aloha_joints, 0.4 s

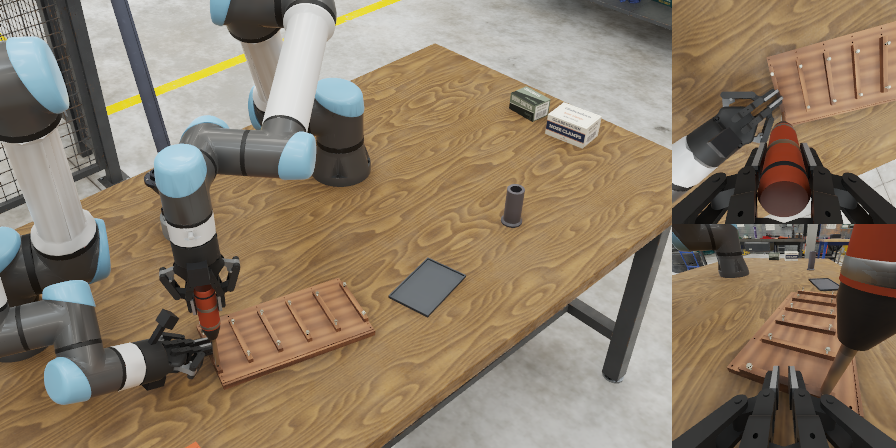R joints -22 12 148 117 36 41, 367 -187 41, -6 90 -43, 100 7 0, 10. L joints 49 29 77 105 91 19, 409 -181 191, 1 1 -100, 50 87 2, 38. Camera 1312 -627 1140, -60 49 -63, 65 76 -2
[0.855, 0.503, 1.336, 1.836, 1.583, 0.330, 0.44, -0.382, 0.204, 2.588, 2.049, 0.620, 0.721, 0.12]

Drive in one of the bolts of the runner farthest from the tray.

[0.853, 0.505, 1.342, 1.844, 1.579, 0.329, 0.00, -0.377, 0.212, 2.592, 2.077, 0.626, 0.741, 0.12]
